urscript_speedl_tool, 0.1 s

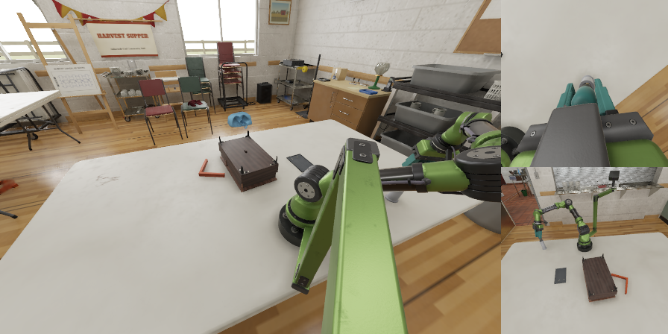R 619 389 520, 8 93 36, 98 0 -21, 39. Camera 561, 0 60 80, 100 0 0

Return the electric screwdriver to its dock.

speedl(in_tool([-0.018, 0.003, 0.045, 0.00, 0.00, 0.00]), a=5)
rq_move(178)
